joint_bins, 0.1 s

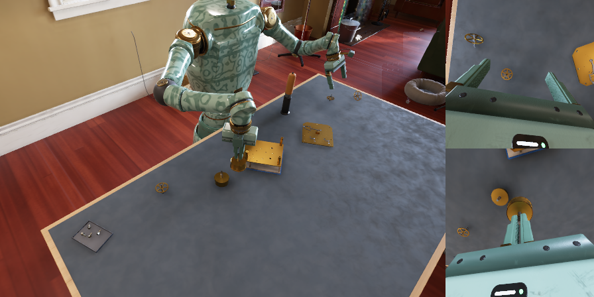R joints 83 56 -66 82 122 -123 123, 545 -393 189, -1 1 -100, 83 56 0, 5. L joints 25 48 -4 121 87 -129 69, 481 398 155, 39 13 -91, 2 -99 -13, 110. Torso joints 284. Base. Camera 1024 -914 866, -54 50 -68, 68 73 0

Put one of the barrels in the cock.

128 128 128 128 128 128 128 0 128 128 128 128 128 128 128 255 128 128 147 128
